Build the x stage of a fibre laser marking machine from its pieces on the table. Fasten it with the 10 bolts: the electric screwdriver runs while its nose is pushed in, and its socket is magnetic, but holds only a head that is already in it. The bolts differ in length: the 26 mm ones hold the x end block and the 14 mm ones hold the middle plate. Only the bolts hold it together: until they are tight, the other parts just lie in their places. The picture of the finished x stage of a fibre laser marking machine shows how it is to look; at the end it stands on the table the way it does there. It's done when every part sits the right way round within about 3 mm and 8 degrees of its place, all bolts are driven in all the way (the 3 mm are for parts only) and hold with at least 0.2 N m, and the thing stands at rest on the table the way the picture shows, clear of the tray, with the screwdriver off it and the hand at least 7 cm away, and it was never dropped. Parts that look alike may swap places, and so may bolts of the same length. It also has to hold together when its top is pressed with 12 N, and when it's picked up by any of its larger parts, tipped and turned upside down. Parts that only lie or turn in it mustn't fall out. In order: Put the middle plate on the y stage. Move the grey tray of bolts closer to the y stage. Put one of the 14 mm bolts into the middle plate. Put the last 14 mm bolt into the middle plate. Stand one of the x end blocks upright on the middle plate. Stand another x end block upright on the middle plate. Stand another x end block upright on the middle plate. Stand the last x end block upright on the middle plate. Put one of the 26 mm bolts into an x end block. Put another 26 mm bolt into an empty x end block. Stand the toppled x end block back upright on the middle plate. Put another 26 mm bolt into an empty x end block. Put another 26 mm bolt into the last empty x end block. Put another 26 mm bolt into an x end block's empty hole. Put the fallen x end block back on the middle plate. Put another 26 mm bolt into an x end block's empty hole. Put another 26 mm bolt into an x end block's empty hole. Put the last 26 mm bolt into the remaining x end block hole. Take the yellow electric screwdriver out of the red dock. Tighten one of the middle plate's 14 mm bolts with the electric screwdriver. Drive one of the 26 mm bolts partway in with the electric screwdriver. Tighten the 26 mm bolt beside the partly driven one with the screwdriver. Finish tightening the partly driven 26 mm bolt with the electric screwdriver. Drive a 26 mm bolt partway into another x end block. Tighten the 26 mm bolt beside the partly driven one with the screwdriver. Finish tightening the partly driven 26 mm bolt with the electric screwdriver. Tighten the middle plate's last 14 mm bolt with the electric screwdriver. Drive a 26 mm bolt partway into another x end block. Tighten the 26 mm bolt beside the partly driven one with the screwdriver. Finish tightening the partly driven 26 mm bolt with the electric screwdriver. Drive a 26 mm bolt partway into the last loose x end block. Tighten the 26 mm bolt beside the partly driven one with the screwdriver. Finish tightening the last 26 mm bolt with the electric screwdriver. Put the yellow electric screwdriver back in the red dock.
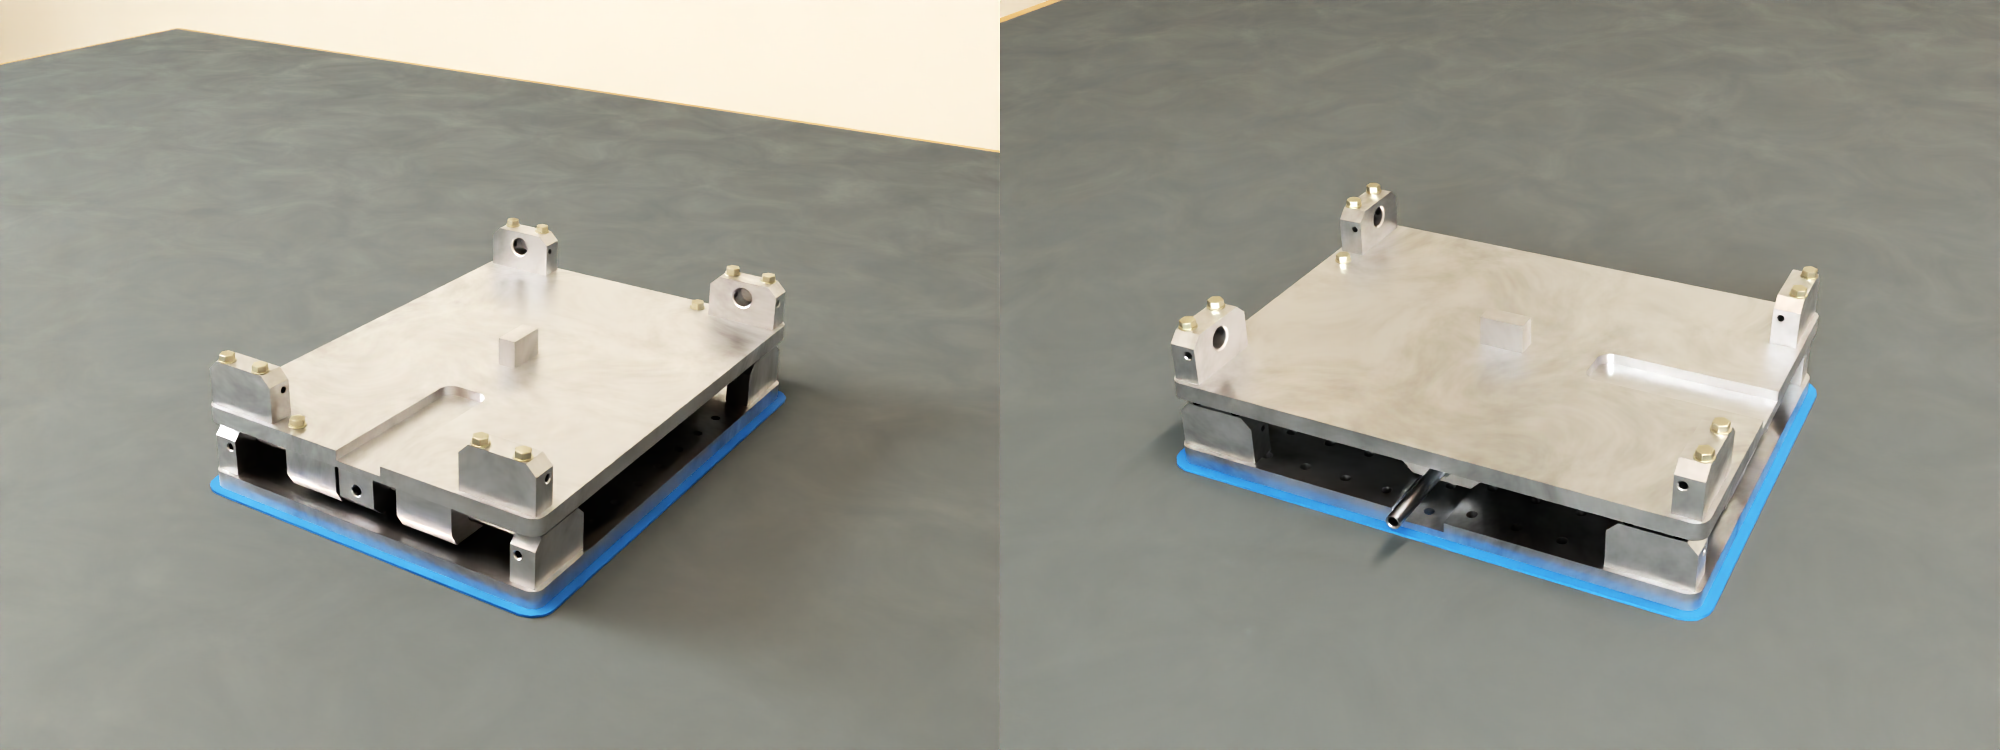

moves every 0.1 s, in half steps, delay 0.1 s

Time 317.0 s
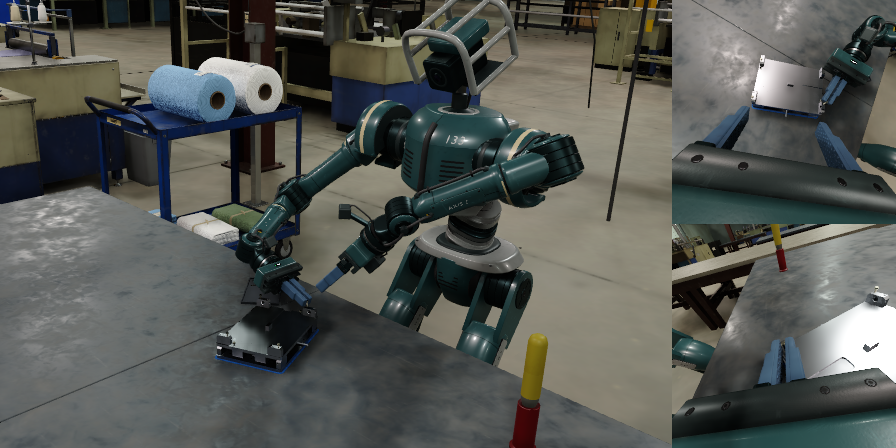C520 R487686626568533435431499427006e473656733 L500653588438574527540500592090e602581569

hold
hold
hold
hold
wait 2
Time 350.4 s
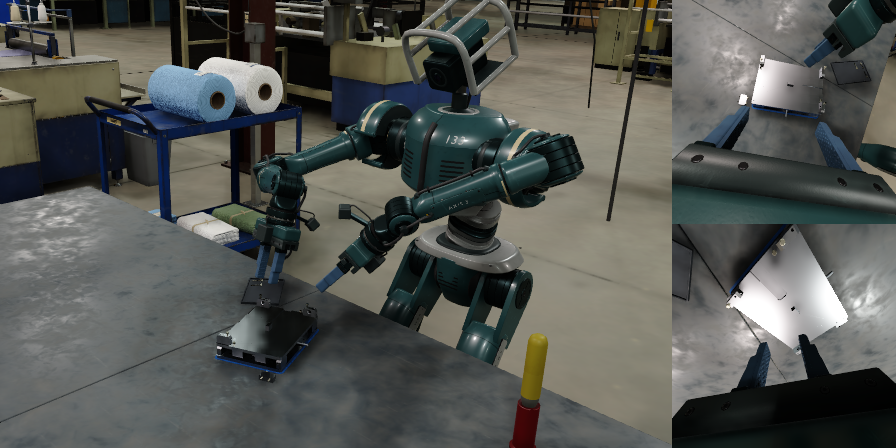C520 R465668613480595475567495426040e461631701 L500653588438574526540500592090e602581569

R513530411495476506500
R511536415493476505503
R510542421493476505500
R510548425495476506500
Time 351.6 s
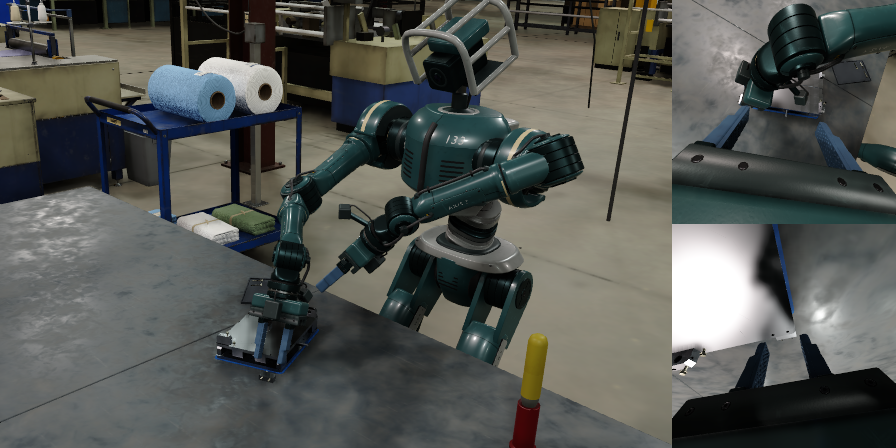C520 R470694573484590460593501464043e481635670 L500653588438574526540500592090e602581569

hold
hold
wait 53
R500502498
R500508496
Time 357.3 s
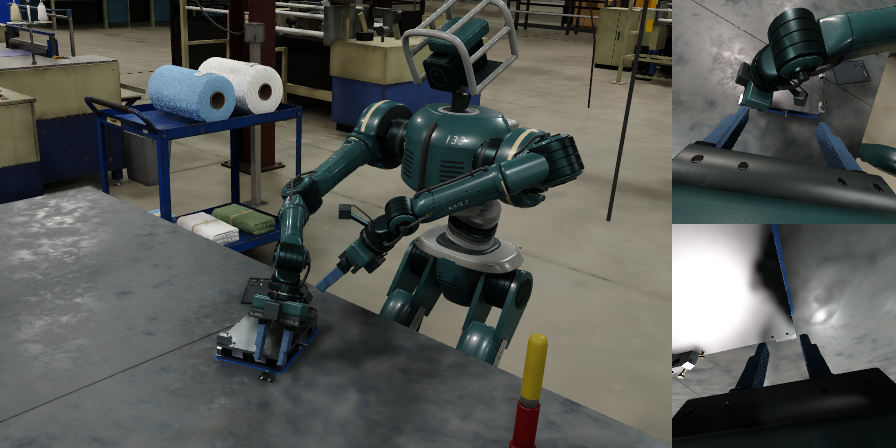C520 R470694573484590460593501463043e482635670 L500653588438574527540500592090e602581569

R501516494
R499522494
R499522492
R499520494
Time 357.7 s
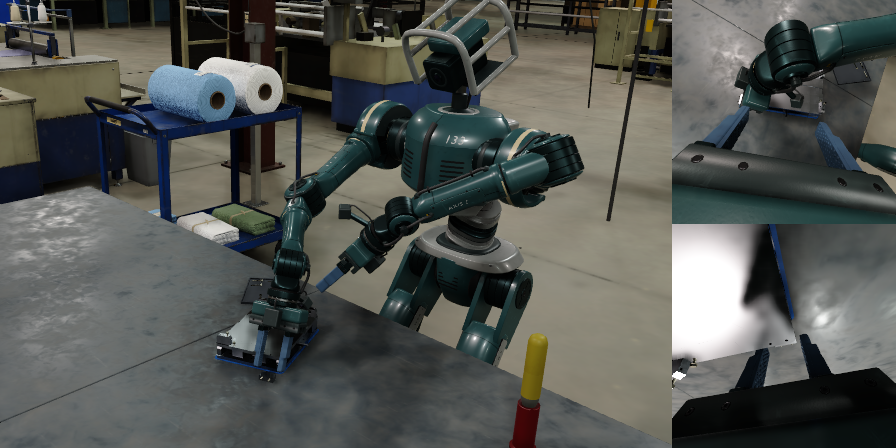C520 R470698572484590460593501463043e484636668 L500653588438574526540500592090e602581569

R499516494
R498510496
R498506498498498500477
hold
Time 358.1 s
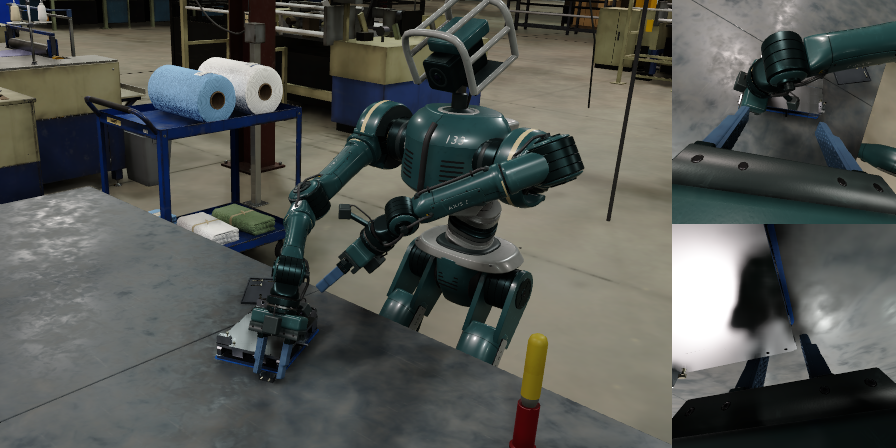C520 R470701570484590460593501464042e487637666 L500653588438574526540500592090e602581569

R500500500500500500500
hold
R500500500
hold
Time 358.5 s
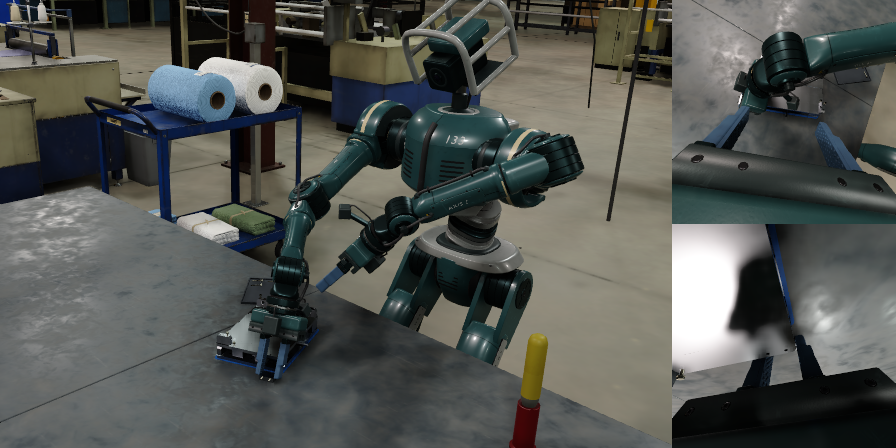C520 R470701570484590459593500464031e486637667 L500653588438574527540500592090e602581569

hold
R500502500
hold
hold
hold
hold
R500502500
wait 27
R500500500
R502496502
R501484506
R501470510
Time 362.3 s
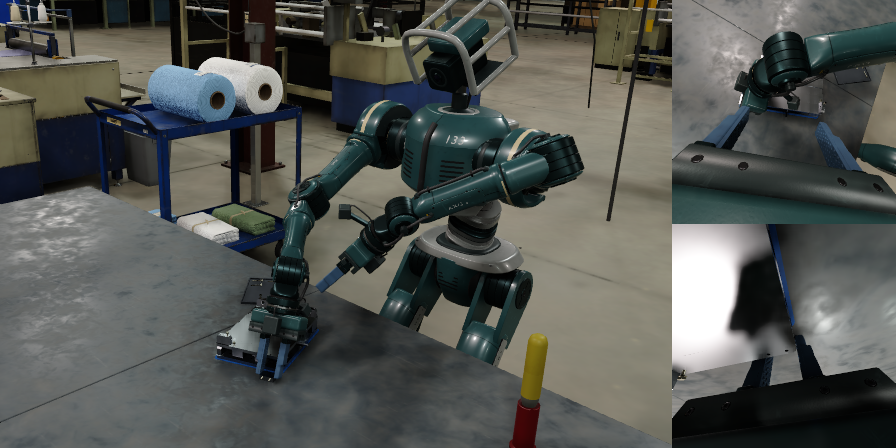C520 R470701571484590460593500464031e486637667 L500653588438574527540500592090e602581569

R498458520500504500500
R491454531500510500500
R486456541500520498500
R483464549502534498500
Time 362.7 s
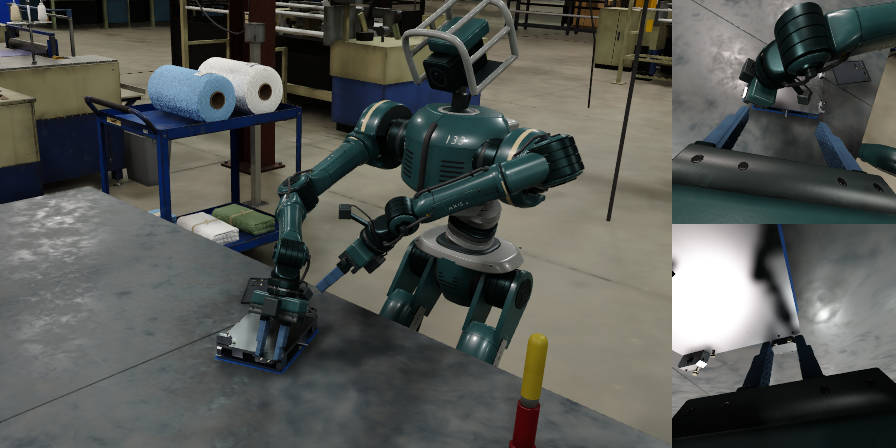C520 R469692576482590460591501459031e479635672 L500653588438574527540500592090e602581569

R479472552506542497500
R478478554509546493500
R479482552511548489500
R477488550516546485500
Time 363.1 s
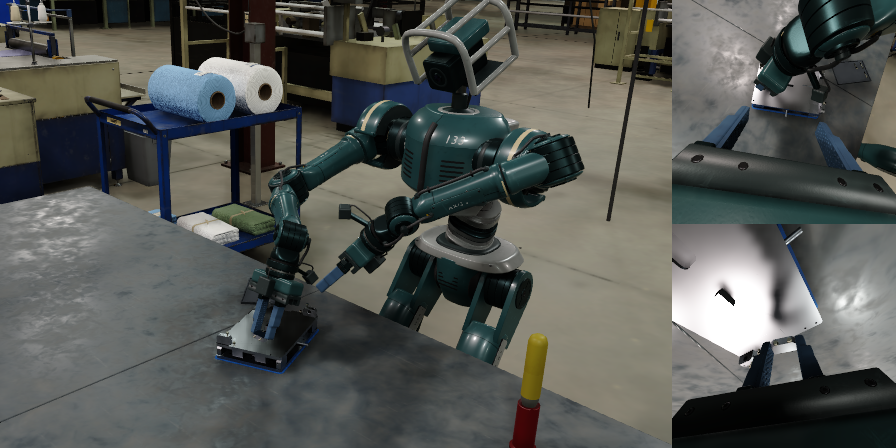C520 R464686588474592471574500432031e473633679 L500653588438574527540500592090e602581569

R477490548516544481500
R477492546516544478500e500498500
R477494544515542475500
R482498542513540475500
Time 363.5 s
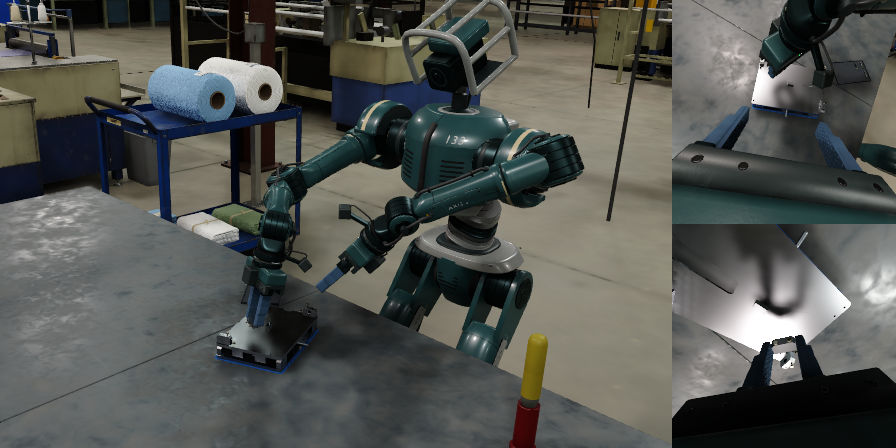C520 R459684598482598490547500412031e472632679 L500653588438574526540500592090e602581569

R479498544511540473500
R479500544509540471500
R479500544507540469500
R482500542503540468500
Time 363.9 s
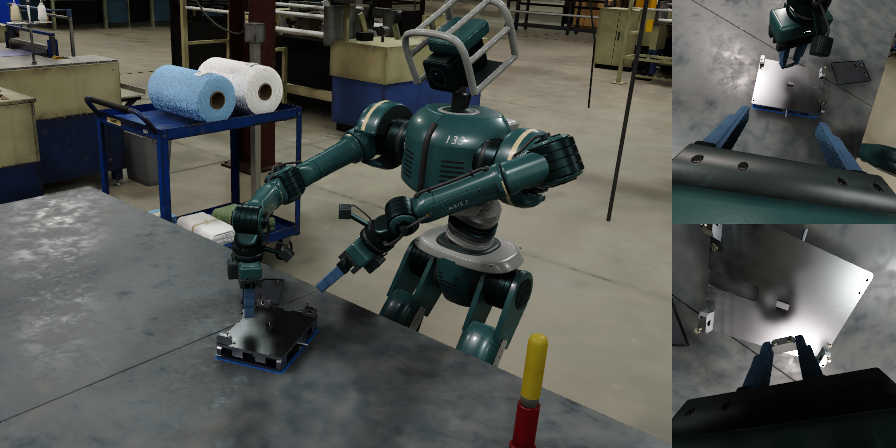C520 R454684608502600500518500402031e470631681 L500653588438574527540500592090e602581569

R480502542501540468500
R480504542499540468500
R480504542497540466500
R477506544493540465500
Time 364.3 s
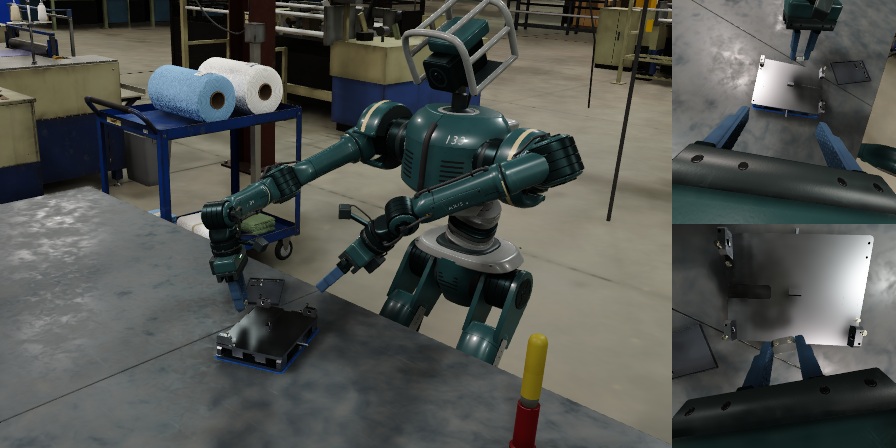C520 R450684617526597496487500401031e467633687 L500653588438574527540500592090e602581569

R477506544491538465500
R479508544489538467500
R480510542487538469500
R480510540483536468500
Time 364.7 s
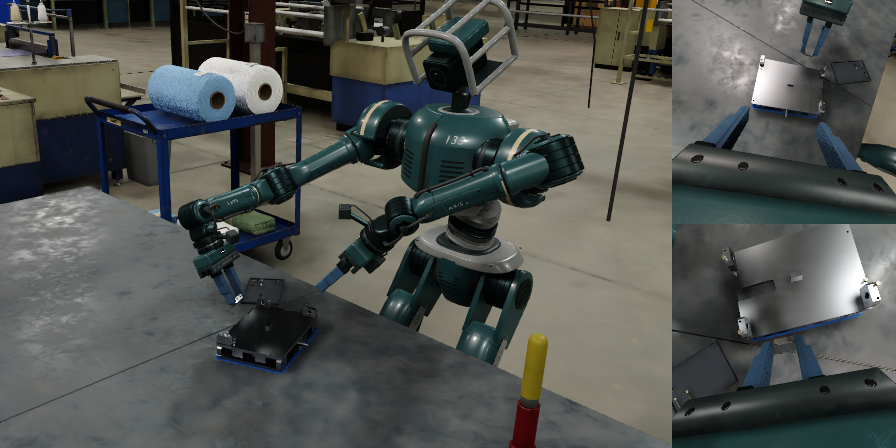C520 R445686627546586479459500409031e464637698 L500653588438574527540500592090e602581569

R480510538481536470500
R482512536481536472500
R482514536479536474500
R482518534477534474500e522542561
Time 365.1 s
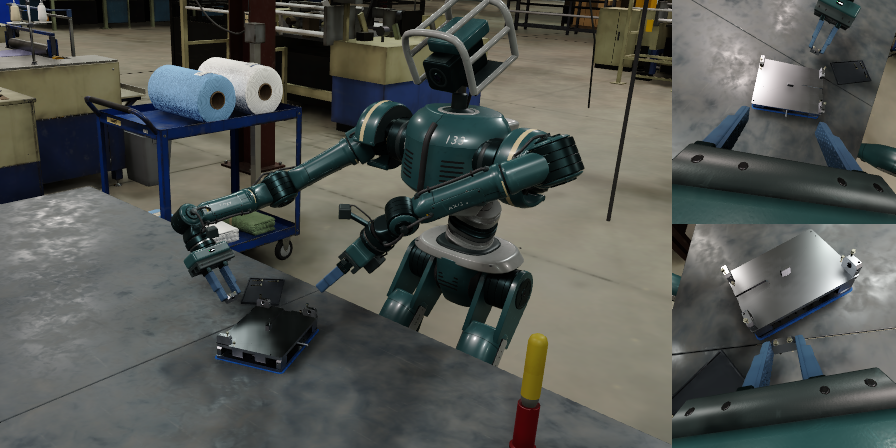C520 R441688635555570454436500424031e464644712 L500653588438574527540500592090e602581569

R483522532474534475500
R483526528474532479500
R488526521480526484500
R495526512485518488500
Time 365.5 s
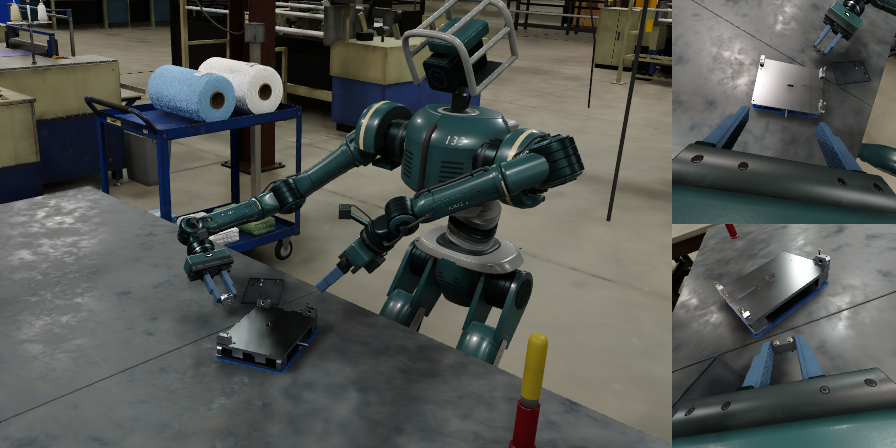C520 R438693642550550429419500442031e469653724 L500653588438574527540500592090e602581569

R499520506493510493500
R500514502
R502508500500500500500
hold
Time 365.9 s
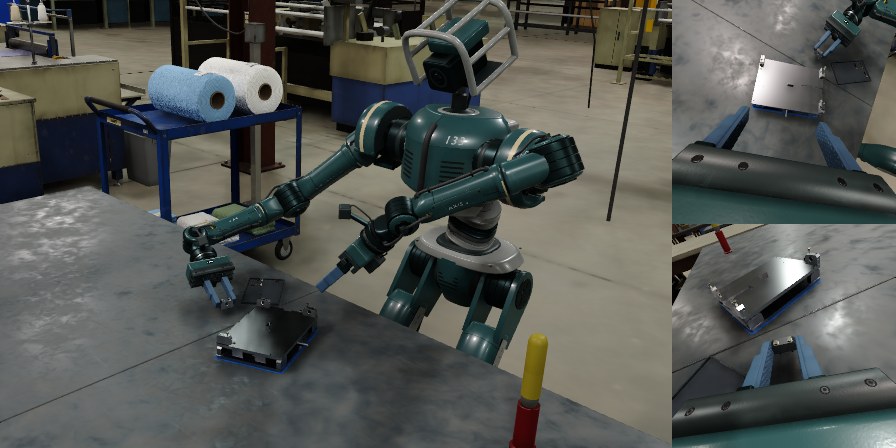C520 R437697643547544424415500447031e472656727 L500653588438574526540500592090e602581569

hold
hold
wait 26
R500500500500500500508
R500504500
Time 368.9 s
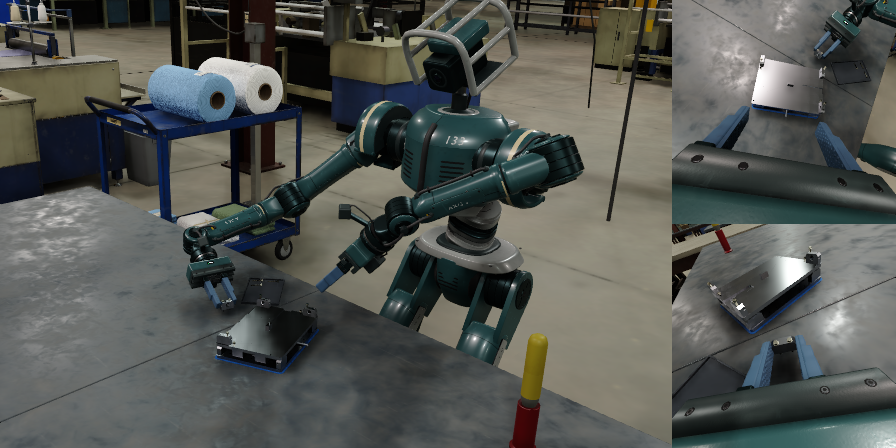C520 R437697643548544424415500447031e472656727 L500653588438574527540500592090e602581569

R500508500
R500510500
R500508500
R500508500
